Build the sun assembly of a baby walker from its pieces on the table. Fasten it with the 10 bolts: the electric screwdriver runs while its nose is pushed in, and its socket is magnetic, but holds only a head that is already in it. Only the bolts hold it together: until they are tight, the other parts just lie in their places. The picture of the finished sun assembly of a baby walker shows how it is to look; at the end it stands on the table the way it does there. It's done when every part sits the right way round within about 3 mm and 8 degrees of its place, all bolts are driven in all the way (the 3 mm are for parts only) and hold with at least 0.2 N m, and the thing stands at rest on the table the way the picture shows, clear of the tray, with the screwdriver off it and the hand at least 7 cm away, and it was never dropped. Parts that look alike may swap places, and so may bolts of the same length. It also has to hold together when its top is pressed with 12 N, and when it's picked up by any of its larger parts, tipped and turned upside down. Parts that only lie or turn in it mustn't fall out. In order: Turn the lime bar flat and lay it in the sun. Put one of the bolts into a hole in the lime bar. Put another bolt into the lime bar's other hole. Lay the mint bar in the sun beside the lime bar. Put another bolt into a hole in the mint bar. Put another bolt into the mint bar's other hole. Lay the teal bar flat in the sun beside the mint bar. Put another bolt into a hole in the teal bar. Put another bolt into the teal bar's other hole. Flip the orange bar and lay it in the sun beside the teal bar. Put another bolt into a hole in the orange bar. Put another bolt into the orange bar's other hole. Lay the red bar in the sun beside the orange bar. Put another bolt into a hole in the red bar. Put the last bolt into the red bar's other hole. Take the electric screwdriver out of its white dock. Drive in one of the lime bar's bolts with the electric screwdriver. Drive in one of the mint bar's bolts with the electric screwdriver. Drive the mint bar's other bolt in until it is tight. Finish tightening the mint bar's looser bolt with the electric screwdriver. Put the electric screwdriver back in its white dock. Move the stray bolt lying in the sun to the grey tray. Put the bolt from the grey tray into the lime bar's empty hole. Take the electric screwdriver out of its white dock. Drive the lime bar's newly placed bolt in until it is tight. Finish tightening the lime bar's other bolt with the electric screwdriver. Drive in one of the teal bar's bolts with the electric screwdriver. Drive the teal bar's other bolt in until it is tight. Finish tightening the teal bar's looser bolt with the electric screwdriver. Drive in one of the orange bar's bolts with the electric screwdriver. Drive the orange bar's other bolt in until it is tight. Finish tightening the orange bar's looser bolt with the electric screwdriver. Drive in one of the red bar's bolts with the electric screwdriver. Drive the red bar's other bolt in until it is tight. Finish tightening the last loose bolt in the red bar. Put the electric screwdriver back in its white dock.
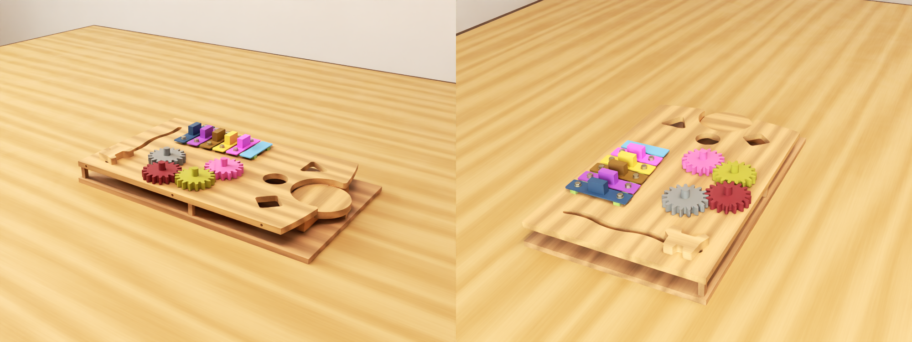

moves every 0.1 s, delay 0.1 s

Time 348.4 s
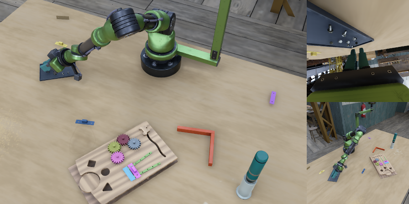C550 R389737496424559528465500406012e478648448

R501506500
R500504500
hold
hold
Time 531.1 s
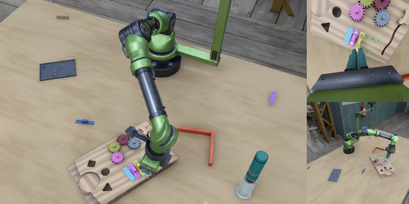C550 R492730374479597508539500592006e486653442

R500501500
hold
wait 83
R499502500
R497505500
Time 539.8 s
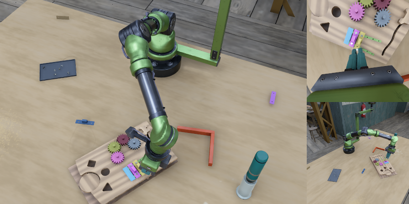C550 R492730374479597509539500592006e485653442

R497508501
R498508501
R499507500
R499505500
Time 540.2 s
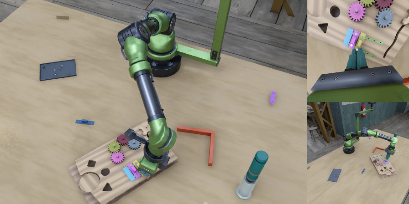C550 R491734374479597509539500592006e485654442

R499504500
R499503500
R500502500
hold
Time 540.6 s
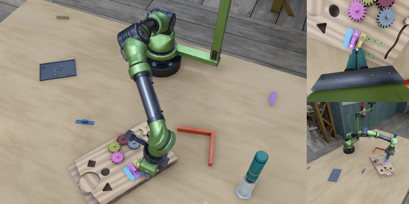C550 R491735374479597509539500592006e484655441

hold
R500501500
hold
hold
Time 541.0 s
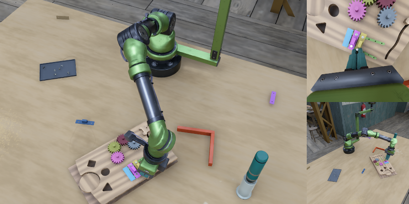C550 R491736374479597509539500592006e484655441

hold
hold
hold
hold
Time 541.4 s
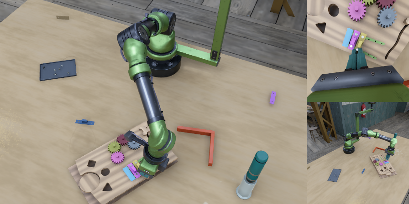C550 R491736374479597509539500592006e484655441

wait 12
R500500500500500500514
R500500500500500500504
hold
hold
hold
hold
hold
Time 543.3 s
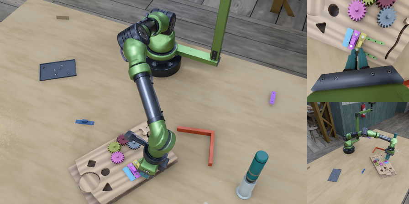C550 R491736374479597509539500592010e484655441

hold
hold
hold
hold
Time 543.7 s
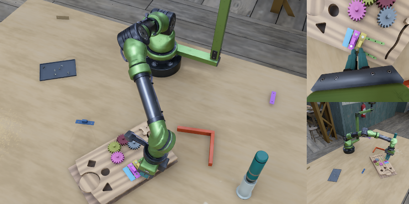C550 R491736374479597509539500592010e484655441

hold
hold
hold
hold
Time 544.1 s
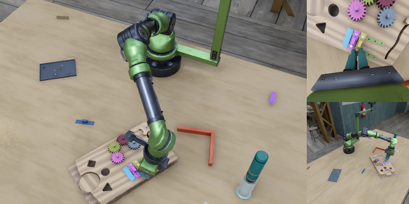C550 R491736374479597509539500592010e484655441

hold
hold
hold
hold
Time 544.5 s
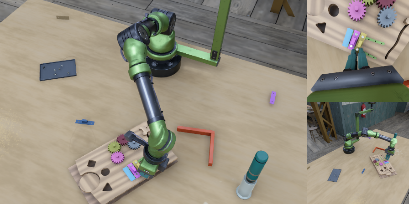C550 R491736374479597509539500592010e484655441

hold
hold
hold
hold
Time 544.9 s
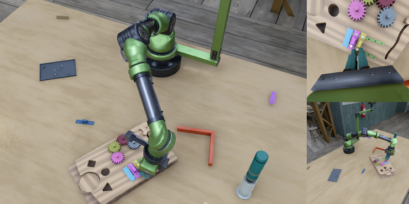C550 R491736374479597509539500592010e484655441

hold
hold
hold
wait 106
R500496500
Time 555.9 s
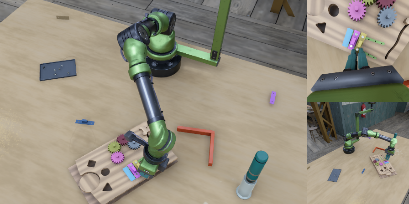C550 R491736374479597509539500592010e484655441

R499489501
R496484508502500503540
R492481521505501510540
R488479534508503518540e511479510
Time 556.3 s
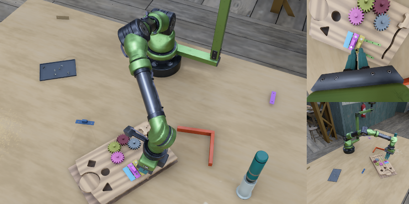C550 R490730377475596511540500592010e485652442

R482478544509506523540
R478476549509507524540
R475473549507508523540
R475471547505508521530
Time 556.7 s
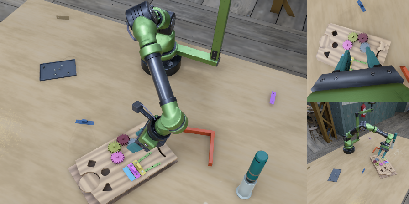C550 R483722394450584524546502589047e490642448

R476470546503509519500
R478470546502509517500
R480472546500509515500
R482473546498509512500e502478531
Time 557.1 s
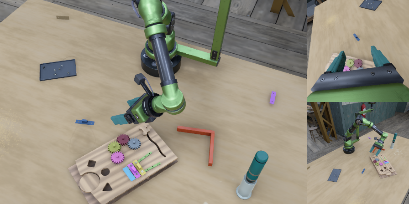C550 R472707417431563536556514582077e495630459

R483474548497509509500
R484476549497509507500
R484478550496510504500
R484481550494510501500
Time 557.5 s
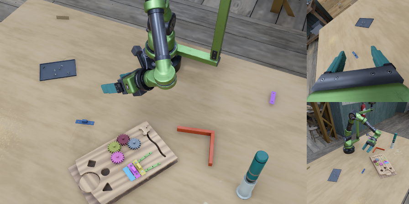C550 R464696438429556542564525573077e497620475

R485485551494509499500
R485488551493509496500
R484492550492510493500
R484496549490510491500
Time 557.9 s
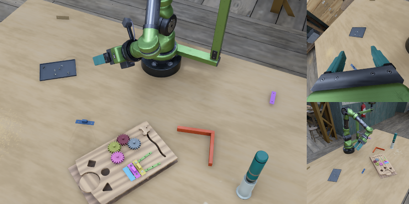C550 R458690461438564545574530560077e505613497

R483498548487508489500
R482500547484506488500
R481502545481505488500
R481502544477503488500
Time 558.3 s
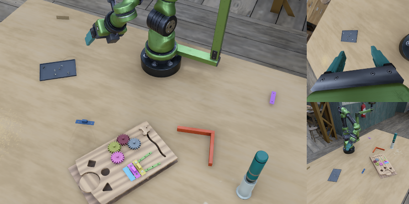C550 R450690482455582535585528544077e520614517

R480501544474500491500
R478502544474499494500
R476503544475499495500
R475505543477499497500e494504515
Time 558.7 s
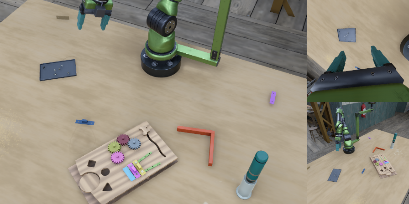C550 R441690502466594499589532532077e531619531

R476509542481500497500
R478513541486500496500
R480516538490500495500
R480518537492500494500e466505522
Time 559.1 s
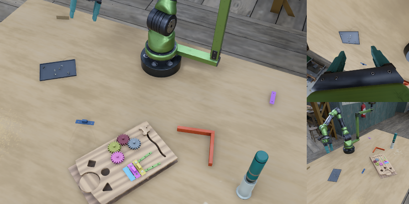C550 R431695521471592473591535523077e524620537

R479520538495500493500
R478523540497501492500
R476524542499502491500
R474524543500503492500
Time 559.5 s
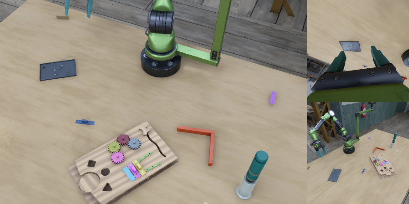C550 R423703536480591465594528520077e508625549

R472522543501504493500
R471521542502505493500
R471521542503507494500
R472520542504508495500
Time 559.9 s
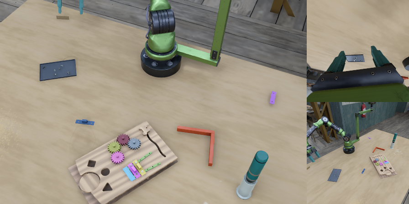C550 R411714555489593465598517514077e491637561

R473520542505508495500
R473522542505509494500e466536509
R475521538506509495500e469539508
R478519533506509495500e473536504
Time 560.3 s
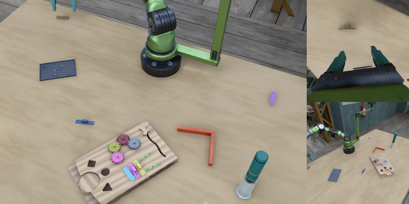C550 R400724573494595470600507503077e476652566

R484514525505508496500
R490510517504506498500e486520499
R493505511504503499500
R496502506502502499500
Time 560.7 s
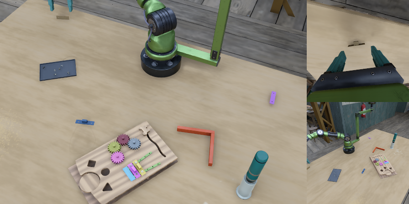C550 R393732585498597478600501492077e466665567

Re499504501
hold
hold
hold
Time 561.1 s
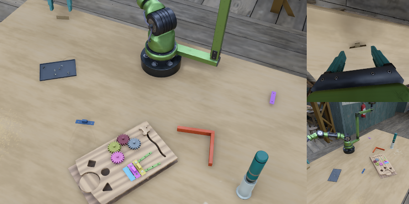C550 R393733586498598479600500491077e465667567

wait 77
R500503501
R500507501501501500500
R500513502
R500519502500501500500
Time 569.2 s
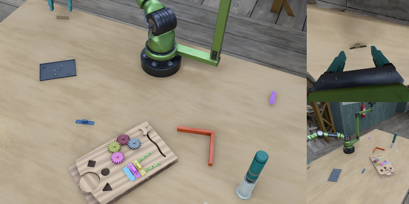C550 R392734586498598480600500491077e465668567

R501520502
R501516501
R501510500
R500506500
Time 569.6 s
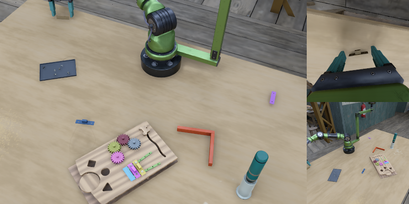C550 R393742587498598479599500490077e465672569

R499504500
hold
R500501500
hold
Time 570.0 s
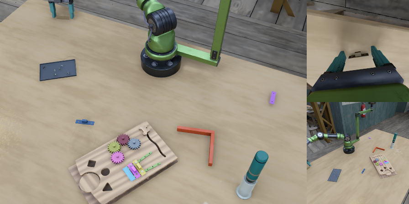C550 R393743587498598480599500490078e465673569

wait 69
R500501500500500500460
R500501500500500500460
R500501500500500500460
R500501500500500500460
R500501500500500500460
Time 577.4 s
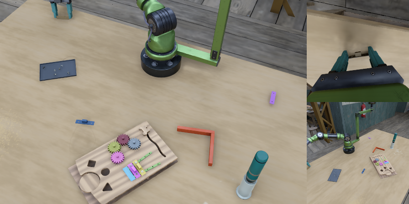C550 R393743587498598480599500490061e465672569

R500501500500500500490
R500501500500500500490
R500501500500500500490
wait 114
R500499499
R500493499
R501484496500498502500
R505475486501491505500
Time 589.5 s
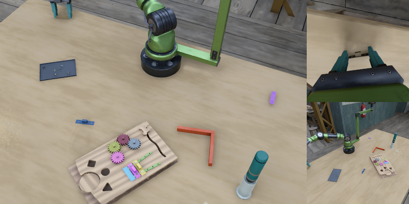C550 R393742587498598480599500490060e465672569

R510471476503484508500
R516472467504480510500
R520473461505479511500
R522474460506480511500
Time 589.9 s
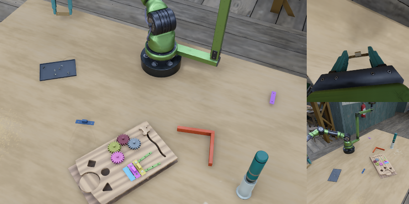C550 R397731577491598483599511511060e477659571

R522475462507481512500
R520473462508483514500
R518471461509485515500
R518470461511486515500
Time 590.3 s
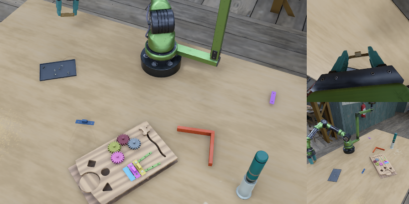C550 R405720562478597489589525537060e496645569

R517471462513486514500e535475481
R515475460517487511500
R513479458521488508500
R511486457526489504500
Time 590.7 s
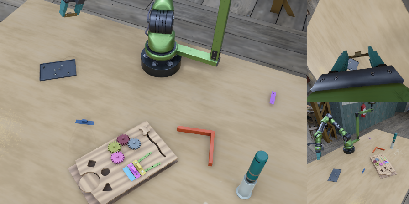C550 R413707544458591501572532561060e511632559

R508493457531490501500e484463437
R503496459533493501500
R499497462532496502500e476475411
R496497466526497503500
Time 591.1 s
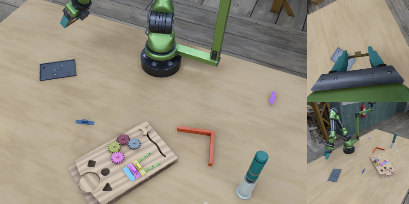C550 R417702525452582532560504580060e505616530

R494497470520498505500e498499406
R493498472518499506500e499509415
R491504466517500507500e494520419
R489511458516501509500
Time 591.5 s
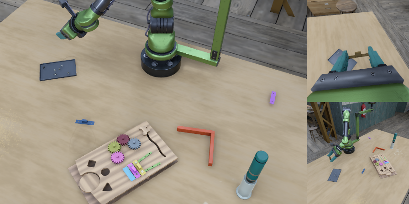C550 R414701509445559560558474578060e501614489

R489519456512502509500
R489525457507503509500
R487528459502505508500
R484530460497506508500
